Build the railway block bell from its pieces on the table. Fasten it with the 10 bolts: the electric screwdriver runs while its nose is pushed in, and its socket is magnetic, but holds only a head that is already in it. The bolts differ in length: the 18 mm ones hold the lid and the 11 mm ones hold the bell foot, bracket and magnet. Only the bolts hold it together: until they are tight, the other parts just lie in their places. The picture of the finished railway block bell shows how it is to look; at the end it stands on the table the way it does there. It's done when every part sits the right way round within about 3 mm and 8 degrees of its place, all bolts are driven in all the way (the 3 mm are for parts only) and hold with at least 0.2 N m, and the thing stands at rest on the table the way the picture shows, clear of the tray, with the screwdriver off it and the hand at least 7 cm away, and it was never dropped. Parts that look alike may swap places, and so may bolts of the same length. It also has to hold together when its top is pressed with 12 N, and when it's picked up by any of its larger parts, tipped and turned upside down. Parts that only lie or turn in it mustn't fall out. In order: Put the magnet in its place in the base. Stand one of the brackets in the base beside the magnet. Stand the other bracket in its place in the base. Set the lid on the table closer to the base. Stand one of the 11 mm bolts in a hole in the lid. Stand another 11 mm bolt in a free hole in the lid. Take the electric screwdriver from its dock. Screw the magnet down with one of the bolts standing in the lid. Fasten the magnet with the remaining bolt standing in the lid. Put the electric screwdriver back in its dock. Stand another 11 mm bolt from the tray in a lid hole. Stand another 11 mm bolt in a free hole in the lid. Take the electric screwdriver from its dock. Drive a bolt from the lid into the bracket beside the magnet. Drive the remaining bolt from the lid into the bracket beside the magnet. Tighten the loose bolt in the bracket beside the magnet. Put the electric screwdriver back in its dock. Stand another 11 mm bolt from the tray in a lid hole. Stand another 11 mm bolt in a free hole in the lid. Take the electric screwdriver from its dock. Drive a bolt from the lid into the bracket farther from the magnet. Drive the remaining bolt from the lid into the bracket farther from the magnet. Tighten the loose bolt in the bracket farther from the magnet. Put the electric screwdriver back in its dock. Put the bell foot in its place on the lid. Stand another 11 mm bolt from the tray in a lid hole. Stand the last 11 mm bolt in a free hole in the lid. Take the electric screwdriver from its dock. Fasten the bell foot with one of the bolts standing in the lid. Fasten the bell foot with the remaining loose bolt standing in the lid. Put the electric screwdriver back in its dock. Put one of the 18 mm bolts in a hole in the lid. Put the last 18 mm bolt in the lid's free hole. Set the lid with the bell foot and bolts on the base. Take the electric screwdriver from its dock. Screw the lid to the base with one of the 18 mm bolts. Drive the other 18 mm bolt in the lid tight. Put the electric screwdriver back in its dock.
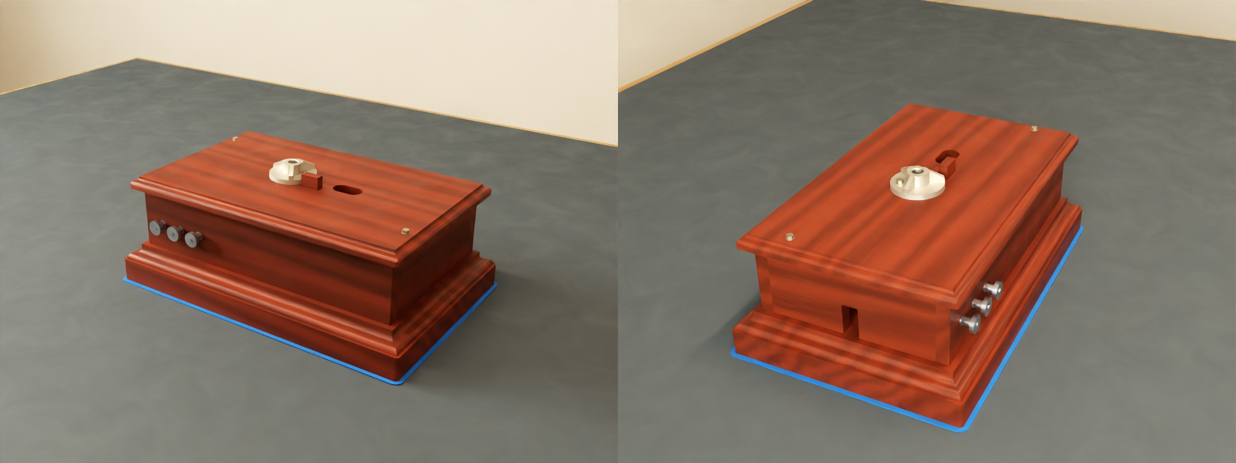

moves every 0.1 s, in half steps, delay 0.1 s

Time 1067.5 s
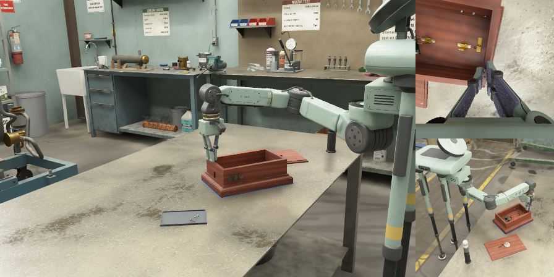C516 R505623616500600499414500449009e591576639

R500500500
hold
R500496500
R500492500
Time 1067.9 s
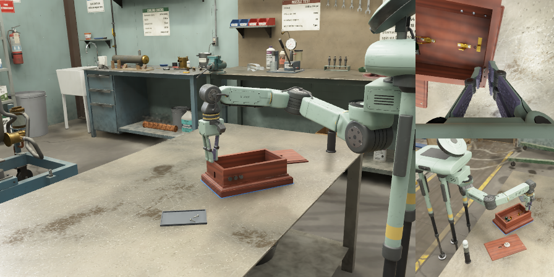C516 R505623617500600500414500449014e591576639

R500484500502506501500
R500480500503514503500
R501480498508530507500e508490501
R501484498513546511500
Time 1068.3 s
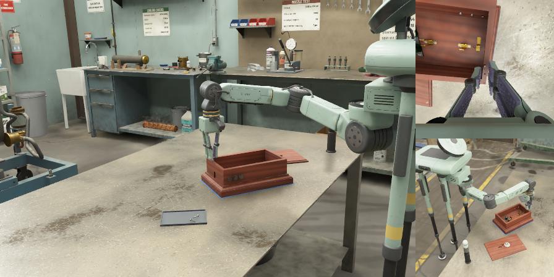C516 R504619617499600501411499455014e591574639

R501492496518564515500
R501498496520576521500
R501502498518582524500
R501502498517582528500
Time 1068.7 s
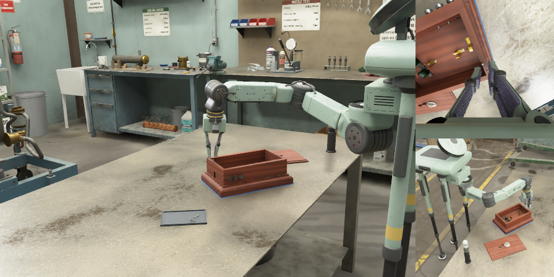C516 R505618616489597520401487510014e594568639

R501502496516582532500
R502502494513578537500e500488496
R501502496514578542500
R503504499511576545500
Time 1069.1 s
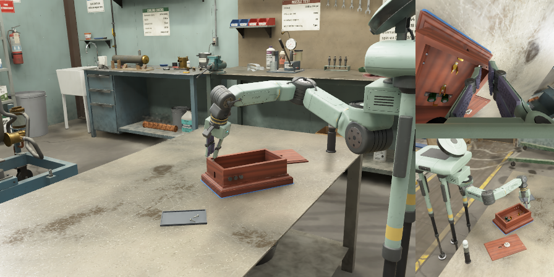C516 R505618615482591537425463555014e594565638

R501502496509572549500
R501502496508570552500
R501500496506570556500e484512496
R501502496505566560500
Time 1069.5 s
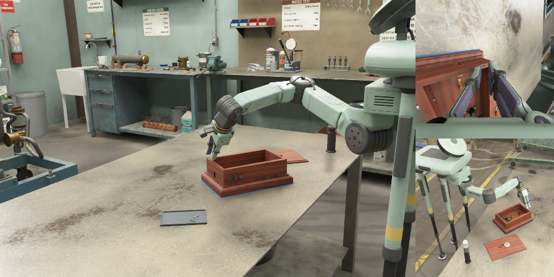C516 R505619615475580555480440578014e593564637

R501502496504562562500
R501502496503560565500e479498488
R501502496501556569500e477494487
R501502496500552571500e477486482
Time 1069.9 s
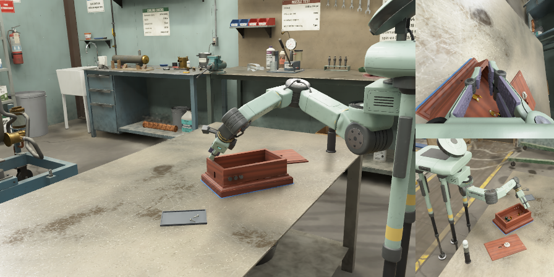C516 R506619614469565569544445571014e588566635

R501502496498548572500e476488480
R501502496498544572500e472490478
R501504496499536564500e471498480
R501510496498526549500e474494479
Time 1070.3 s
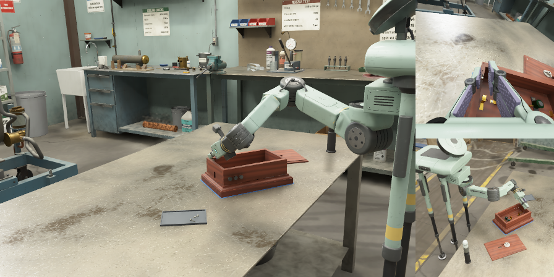C516 R506619613465548581585481549014e583564631

R501514498499518532500
R500512500501510515500
R500512500
R500508500
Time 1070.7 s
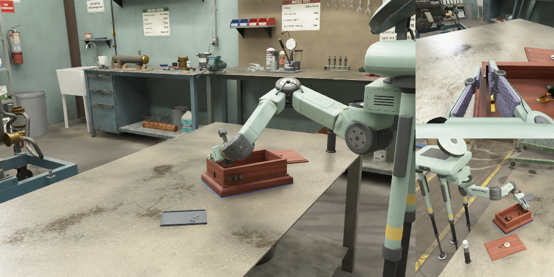C516 R506622613465541584592500538014e579565628

hold
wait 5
R500500500499500502500
hold
R500502500500500500500
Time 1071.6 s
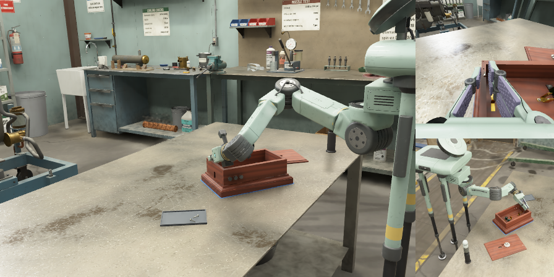C516 R506623613465541584592500538014e578565628

hold
R500500500
hold
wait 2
R500500500500500500497
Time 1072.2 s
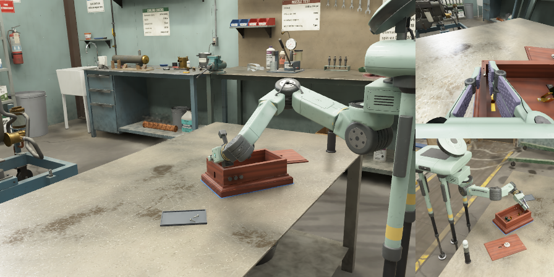C516 R506623613465541584592500538014e578566628

R502502501
R502504501
hold
hold
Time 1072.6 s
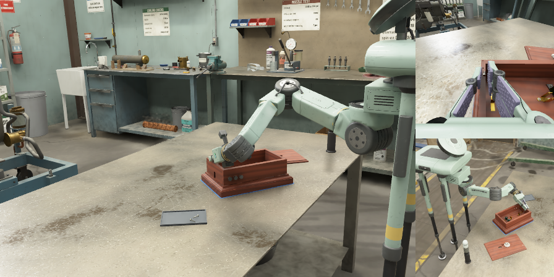C516 R507623613465541584592500538011e578566629

R500500500500500500489
hold
hold
hold
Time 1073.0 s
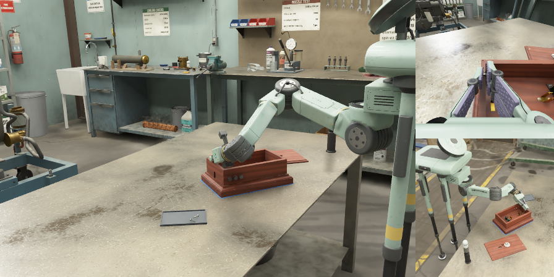C516 R507623613465541584592500538006e578566629

hold
hold
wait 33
R498498499
R500492500
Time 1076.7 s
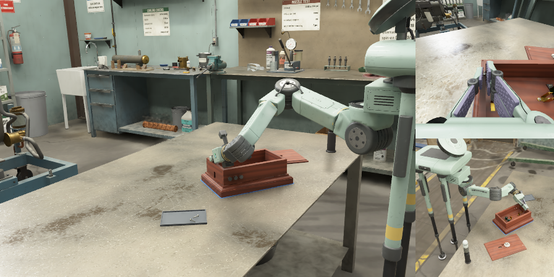C516 R507623613465541584592500538006e578566629

R504482501497502503500
R509474505494502504500e521480508
R520462514486506508500
R532452523476510512500
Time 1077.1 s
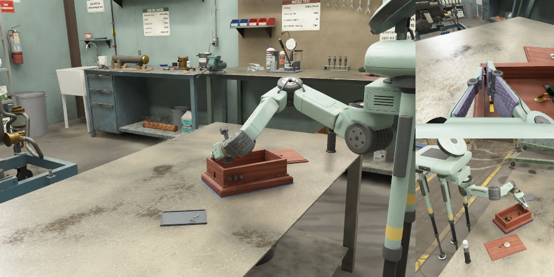C516 R508619613465543583593503537006e581564629

R550452537468514516500
R564462544465518519500
R577470551462520520500
R580480554463522518500e628508541
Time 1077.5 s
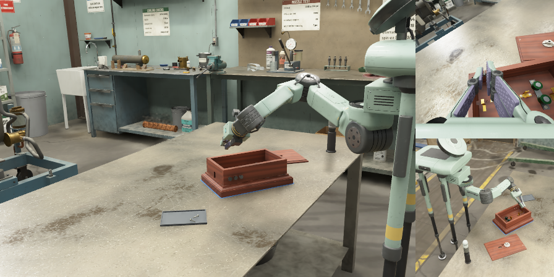C516 R520609621467558575595523523006e598562639

R581490557466522517500e632496525
R583496558469522514500
R584500560470522512500
R584504560468522511500
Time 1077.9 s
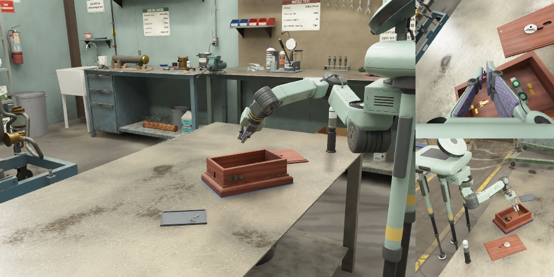C516 R540607635471573561592538498006e633566646

R583508558468524511500
R583512556470524510500
R586516559471524508500
R586518559469526507500
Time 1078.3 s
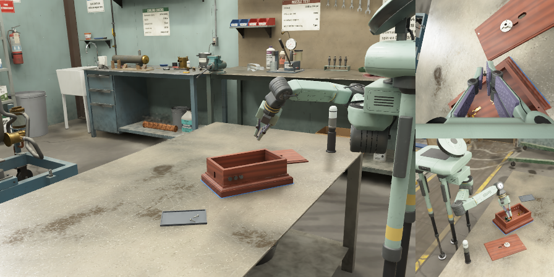C516 R555609646474583550587542476006e652575646

R585522558470526506500
R581526557473526504500
R581528557473526503500
R581528557473528503500
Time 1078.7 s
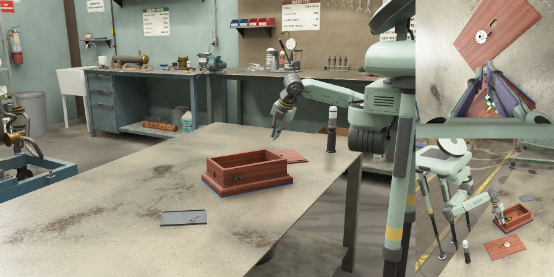C516 R574614659478591535578538451006e671586640

R579532556473528503500
R577536556472528500500
R576542553471530497500
R574548548471530497500e524508482
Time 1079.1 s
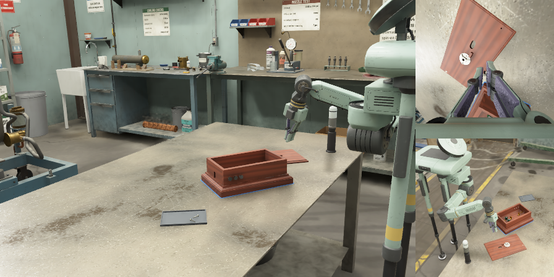C516 R591621671482597519565526428006e682593634

R565552542474530496500e521490485
R561558541474532494500
R549560534476528495500
R534554524482522495500
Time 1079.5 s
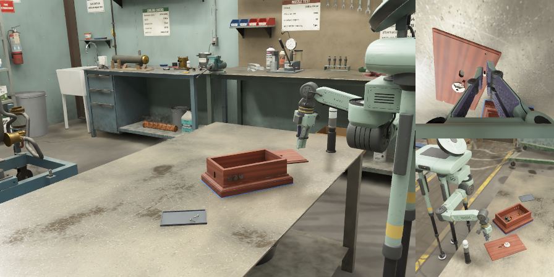C516 R605634681487599501547507412006e686594631

R521540512489514496500
R510528506494508498500
R503516503
R499508502
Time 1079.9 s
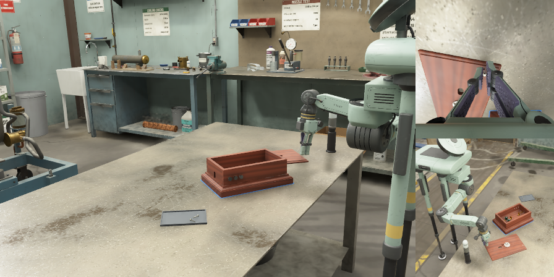C516 R609642683489599495538499408006e685598631

hold
hold
R500500500
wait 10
R500502500
R500504500498500499500
R500504500496500499500
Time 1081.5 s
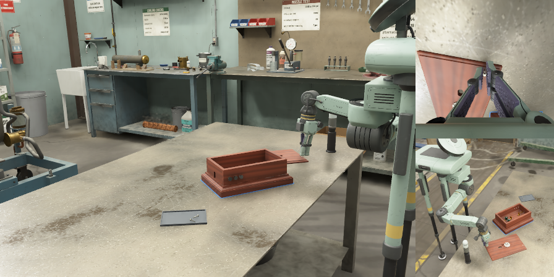C516 R609642683489599495538499408006e685598631

hold
hold
hold
R500502500
R500506500
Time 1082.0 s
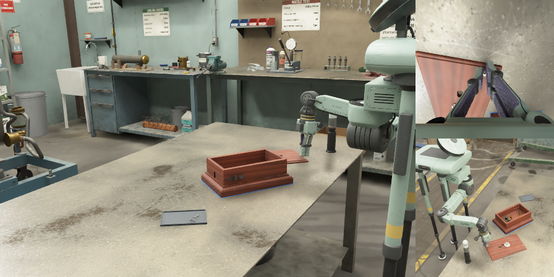C516 R609643683490599493538498408006e684598632

R500508500
hold
hold
hold
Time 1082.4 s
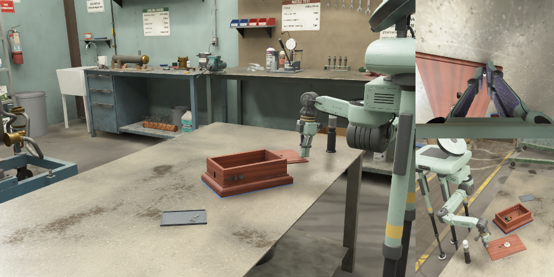C516 R609644684490599493538498408006e684599632

hold
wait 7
R500500500500500500514
R500500500500500500506
hold
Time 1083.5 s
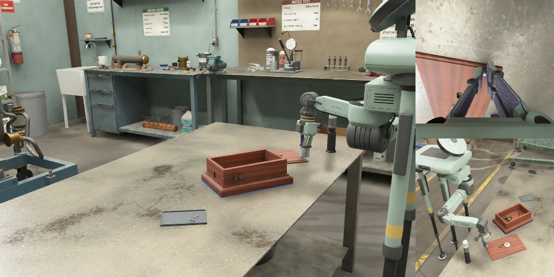C516 R609644684490599493538498408013e684599632

hold
hold
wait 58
R498496499
R500488500
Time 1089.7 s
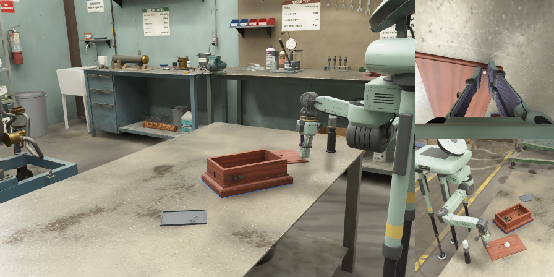C516 R609644684490599493538498408012e684599632

R502478501500502500504
R507460505500506500500
R512440507499510497510e504444501
R519422512499514497500e504422501
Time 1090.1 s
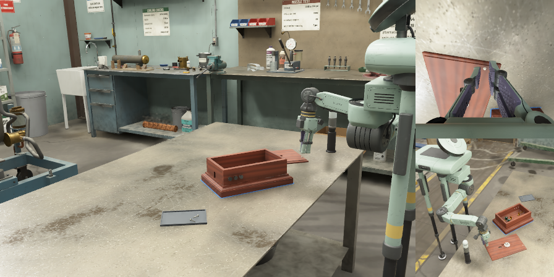C516 R610637684490599494535498407018e684596632

R523410518500518496507e502410494
R530410522500520496500e501412492
R536412524500520496507e498424489
R542406529501522496500
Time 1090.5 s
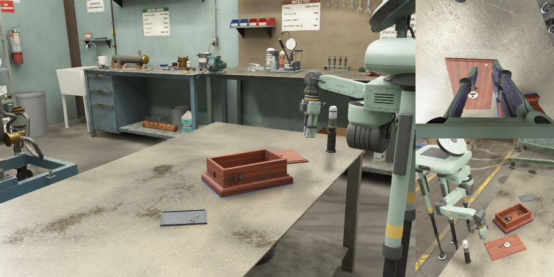C516 R615618688492600494522496403031e685578631

R550412532501524496509
R553414535500524496500
R555420536500526496510
R557428537502528494500
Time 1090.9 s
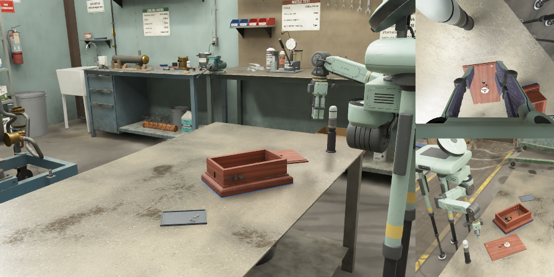C516 R626599695494600496505496400045e683565629

R560432538502528494509
R561448541502530494500
R563466543502536494503
R558490539502534494500
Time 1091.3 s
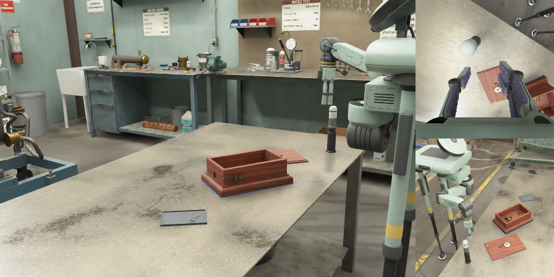C516 R639586704497600498482497402060e679557629

R546510531502528494500
R532520523502522494500
R516522513503514497500
R507516505
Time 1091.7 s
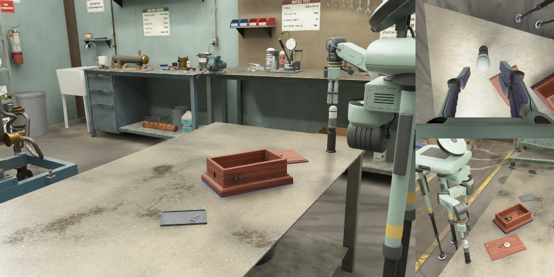C516 R648588710499600500462499407060e677556630

R502508501
R500504500
hold
hold
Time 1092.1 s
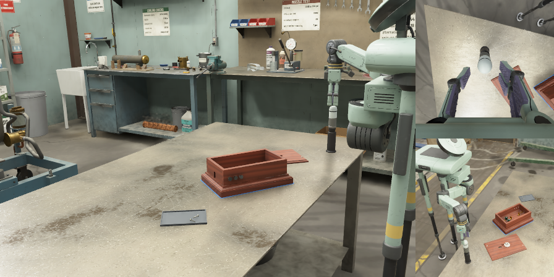C516 R648589710500600500462500408060e678557630

hold
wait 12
R500508500
R500518500
R500538500
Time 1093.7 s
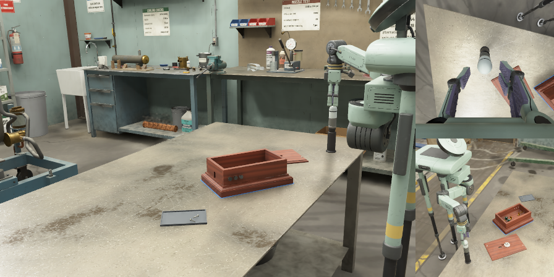C516 R648591710500600500462500408060e678557630

R500558500
R500574500
R500578500
R500570500
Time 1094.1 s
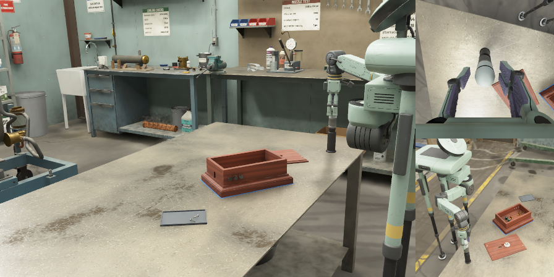C516 R648604710500600500462500408060e682563629

R500550500
R500534500
R500518500500500500500
R500508500
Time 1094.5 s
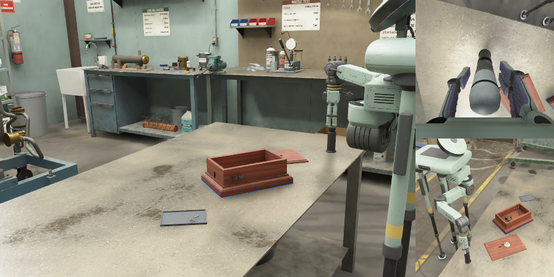C516 R648614710500600500462500408060e685569629

hold
R500500500500500500460
R500500500500500500460
R500500500500500500460
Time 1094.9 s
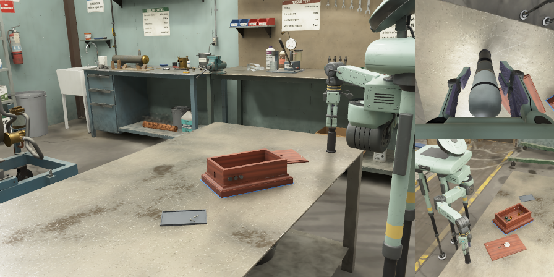C516 R648614710500600500462500408056e685569629

R500500500500500500460
R500500500500500500460
R500500500500500500490
R500500500500500500490
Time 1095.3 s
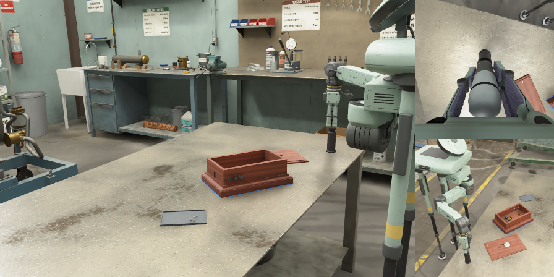C516 R648614710500600500462500408035e685569629

R500500500500500500490
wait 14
R500498500
R500496500
R500488500
R500476500
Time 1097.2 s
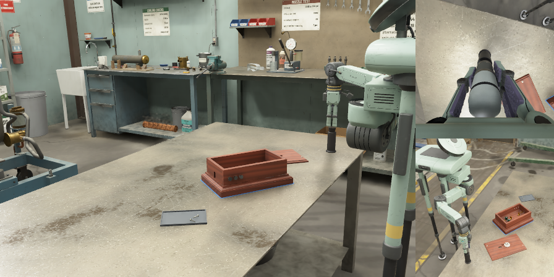C516 R648614710500600500462500408035e685569629

R501460498
R501444498
R500432500
R500428500
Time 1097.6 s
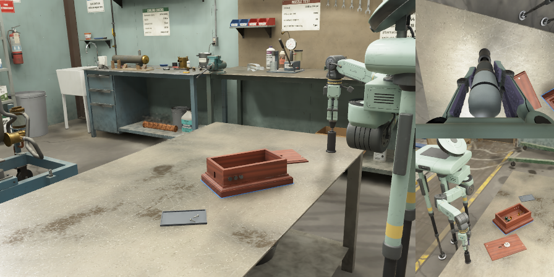C516 R648603710500600500462500408035e683563629

R498426499
R498426499
R495432496500498500500
R487444491500492500500
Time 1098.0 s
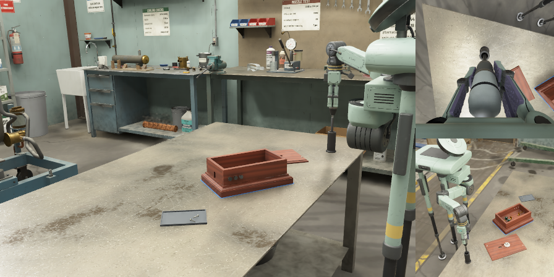C516 R648589710500600500462500408035e679557629

R469466481501484498500
R452494469501474498500
R437518458500464500500
R427534450497458501500
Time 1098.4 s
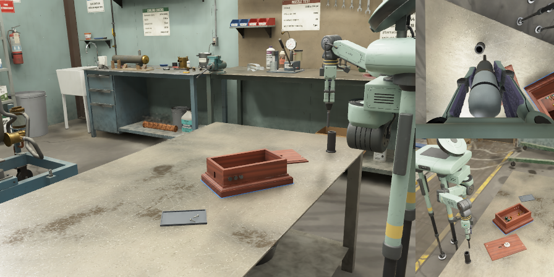C516 R640585705501600501476501403035e677554629

R420542446497456501500
R420542447499456502500
R416542446499454502500
R420540447500456500500e496528516
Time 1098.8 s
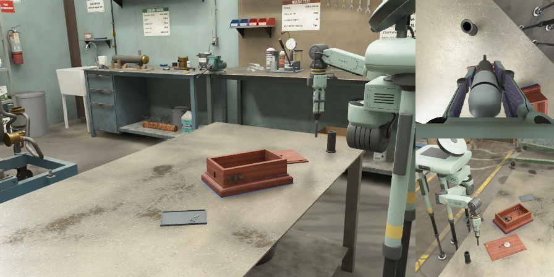C516 R623594694500600500509500400035e681557628

R428538453500460500500
R442534461497468501500
R461526474497478501500
R480518486500488500500
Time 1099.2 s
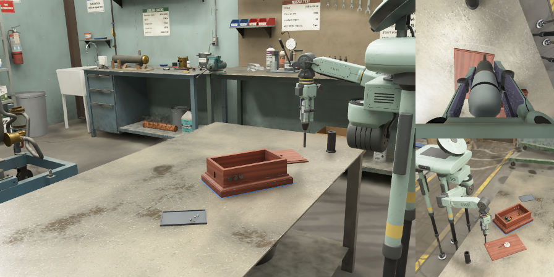C516 R609602684500600500536500407035e679562631

R492510493
R499504497
R500502500
hold
